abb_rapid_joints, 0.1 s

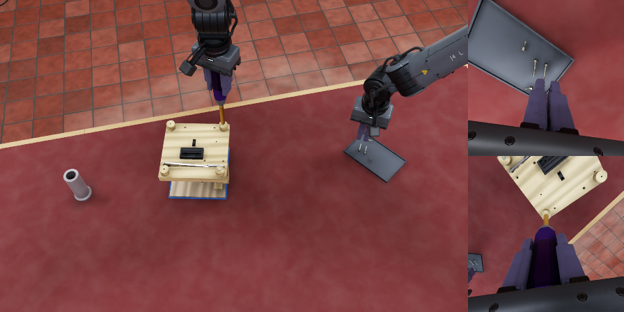R joints 92 -1 -116 116 -66 -9 24, 274 23 292, -1 0 -100, 0 -100 0, 29. L joints 34 71 -121 112 -5 -38 -71, 82 359 61, 0 -1 -100, 10 -99 1, 7. Torso joints 613. Base. Camera 874 406 1078, -47 -28 -84, -46 89 -4
T_ROB_R: MoveAbsJ [92.4,-0.5,-115.5,116.1,-65.7,-8.6,24.2], vmax, fine, tool0;
T_ROB_R: g_MoveTo 29.1;
T_ROB_L: MoveAbsJ [34.2,70.9,-121.5,112.3,-5.2,-37.7,-71.1], vmax, fine, tool0;
T_ROB_L: g_MoveTo 6.9;
Set_torso [612.6];
Set_base [0.0,0.0,0.0];

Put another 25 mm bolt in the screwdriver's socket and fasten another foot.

T_ROB_R: MoveAbsJ [92.0,-0.6,-115.9,116.1,-65.4,-9.3,24.2], vmax, fine, tool0;
T_ROB_R: g_MoveTo 19.1;
T_ROB_L: MoveAbsJ [34.2,71.0,-121.5,112.4,-5.2,-37.7,-71.2], vmax, fine, tool0;
T_ROB_L: g_MoveTo 7.9;
Set_base [0.0,0.1,0.0];
